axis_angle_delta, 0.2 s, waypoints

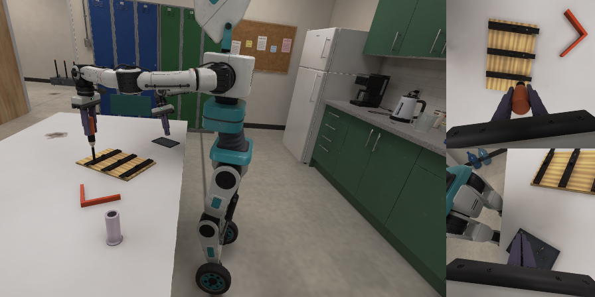R 393 -126 74, -37 43 -82, 93 12 -36, 2. L 613 237 171, 0 0 -100, -6 100 0, 35. Base. Camera -106 1123 578, 11 -91 -40, -98 -16 11

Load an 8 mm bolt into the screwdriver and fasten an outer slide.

right position: 0.3 1.5 1.0; rotation: 1.00 0.03 0.04 16.3; gripper: 0.0
left position: 0.0 0.0 -0.7; rotation: 0.55 0.55 -0.63 0.3; gripper: 2.5
base: 0.0 0.0 0.0
